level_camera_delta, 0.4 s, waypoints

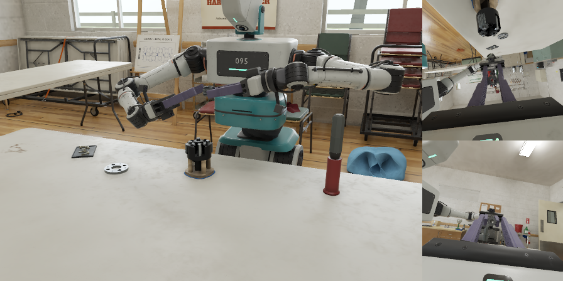R -49 240 1171, 81 -44 -39, -43 0 -90, 50. L 6 242 1145, -87 26 41, -42 0 -91, 31. Base. Camera 515, 0 33 94, 100 1 0

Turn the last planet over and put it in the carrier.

R514501493500500500500 L500499500500500500469 B500500500
